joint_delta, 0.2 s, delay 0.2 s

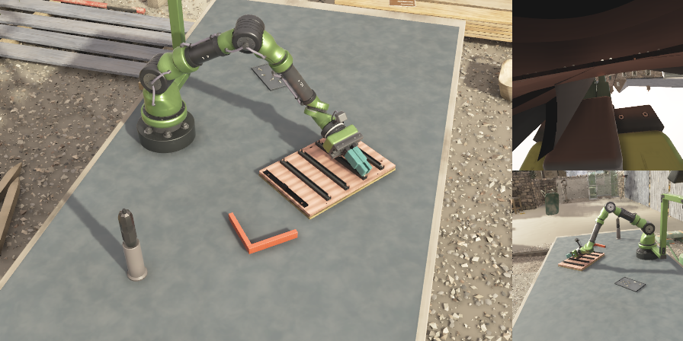R joints 3 53 16 99 -143 68 -53, 595 -46 47, 75 -55 -38, 59 81 0, 5. Camera 716 -1380 1203, -23 71 -66, 96 29 -2

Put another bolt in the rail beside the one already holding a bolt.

R502499500498502496498499
